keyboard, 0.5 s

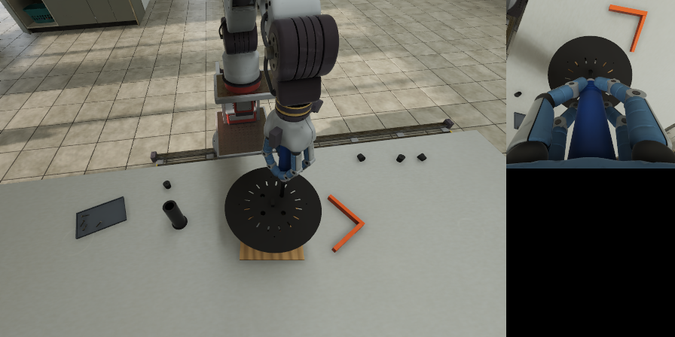R 59 396 313, -1 100 -2, 73 -1 -68, 8, tips 19 -11 145, 18 13 145, -18 6 145, -18 -6 146. Base. Camera 672, -2 78 62, 100 3 0

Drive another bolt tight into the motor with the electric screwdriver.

> x8 middle 0 0 1 ring 0 0 1
